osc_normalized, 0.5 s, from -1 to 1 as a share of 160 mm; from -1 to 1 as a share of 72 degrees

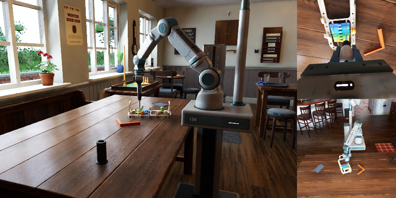R -148 -499 182, 0 0 -100, 95 30 0, 34. Base. Camera 1313 100 444, -92 -33 -19, -34 94 0

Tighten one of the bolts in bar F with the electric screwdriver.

[-0.012, 0.044, -0.029, 0.000, 0.000, 0.000, 1.00, 0.000, 0.000, 0.000]
